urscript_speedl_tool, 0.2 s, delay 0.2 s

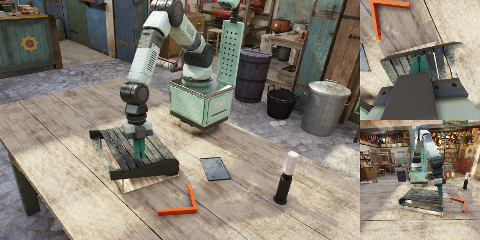R -117 573 810, 8 98 -17, -91 0 -41, 6. Camera 713, 2 47 88, 100 -5 0

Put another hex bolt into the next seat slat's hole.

speedl(in_tool([-0.004, 0.005, 0.019, 0.00, 0.00, 0.00]), a=5)
rq_move(241)
